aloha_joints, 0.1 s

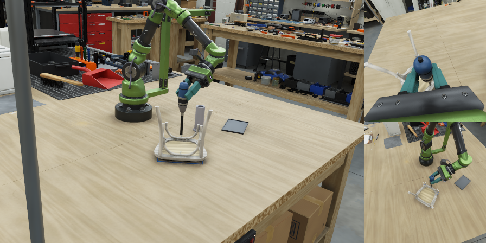R joints -29 17 -14 111 -76 93 -80, 356 -65 206, -2 -80 -60, -100 2 0, 35. Camera 1208 -1032 596, -62 70 -36, 73 68 6
[-0.502, 0.298, -0.237, 1.944, -1.318, 1.618, -1.389, 0.37]

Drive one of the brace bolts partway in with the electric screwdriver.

[-0.499, 0.305, -0.236, 1.947, -1.316, 1.608, -1.378, 0.27]
